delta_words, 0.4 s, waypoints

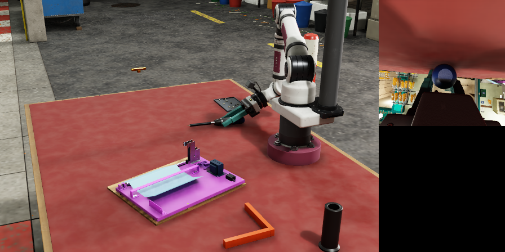R 121 681 1670, -86 47 -21, 23 0 -97, 29. Camera 1456, -1 38 92, 100 2 0

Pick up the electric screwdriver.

R left 1 up 25 near 7 tipaway 1 close 29
